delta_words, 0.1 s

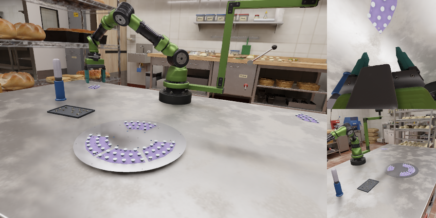R -384 203 1118, 0 100 -1, 82 0 57, 80. Camera 263, 2 30 95, 100 -5 0

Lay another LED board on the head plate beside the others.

R left 20 away 46 cw 15
